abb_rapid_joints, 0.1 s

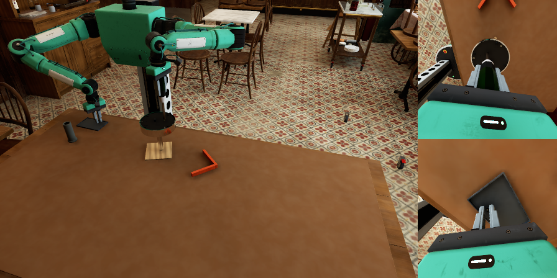R joints 81 32 -123 123 -119 64 -141, 376 -118 23, 0 -1 -100, 88 -48 0, 11. L joints 107 69 -98 115 99 -94 124, 498 366 332, 0 -1 -100, 98 -21 0, 33. Torso joints 666. Base. Camera 1484 879 864, -78 -23 -59, -29 96 0
T_ROB_R: MoveAbsJ [81.4,31.6,-123.0,123.0,-119.1,64.1,-141.1], vmax, fine, tool0;
T_ROB_R: g_MoveTo 10.6;
T_ROB_L: MoveAbsJ [106.8,69.4,-97.7,115.3,99.3,-94.3,124.1], vmax, fine, tool0;
T_ROB_L: g_MoveTo 32.5;
Set_torso [666.0];
Set_base [0.0,0.0,0.0];

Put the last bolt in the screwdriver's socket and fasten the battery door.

T_ROB_R: MoveAbsJ [80.5,31.2,-123.3,122.0,-120.0,63.6,-141.0], vmax, fine, tool0;
T_ROB_L: MoveAbsJ [106.9,69.3,-97.6,115.3,99.4,-94.5,124.1], vmax, fine, tool0;
T_ROB_L: g_MoveTo 0.3;
Set_base [0.0,-0.2,0.0];
